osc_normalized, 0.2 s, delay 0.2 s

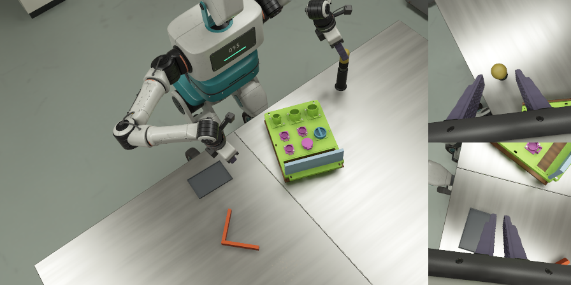R 434 -250 169, -5 24 -97, 100 9 -3, 14. L 367 320 229, 14 35 -92, 93 -36 0, 62. Base. Camera 1211 -631 1663, -49 21 -85, 58 80 -14

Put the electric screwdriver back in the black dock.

[0.000, 0.000, 0.000, 0.000, 0.000, 0.000, 0.78, -0.003, -0.003, 0.002, 0.000, 0.000, 0.000, 0.04, 0.000, 0.000, 0.000]
